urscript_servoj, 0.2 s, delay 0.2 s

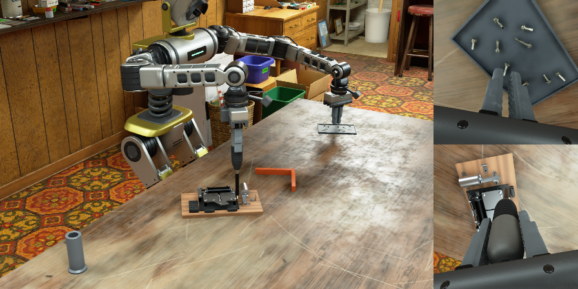R joints 106 58 -101 81 -82 94 -18, 493 -371 213, 0 0 -100, 64 -77 0, 33. L joints 65 58 -74 71 -101 83 -16, 485 425 29, -3 2 -100, -47 -88 0, 9. Torso joints 361. Base. Camera 1278 -1694 853, -50 78 -38, 84 53 -2
servoj([1.8539, 1.0071, -1.7681, 1.4082, -1.4252, 1.6323, -0.3076]) # right
rq_move(179) # right
servoj([1.1374, 1.0099, -1.2913, 1.2451, -1.7644, 1.4477, -0.2716]) # left
rq_move(235) # left
set_torso([0.361])
set_base([0.000, 0.000, 0.0000])

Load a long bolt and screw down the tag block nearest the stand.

servoj([1.8201, 1.0143, -1.7741, 1.4189, -1.4386, 1.5949, -0.3052]) # right
rq_move(255) # right
servoj([1.1129, 1.0046, -1.2978, 1.2393, -1.7745, 1.4121, -0.2772]) # left
rq_move(233) # left
set_base([0.000, 0.000, 0.0001])
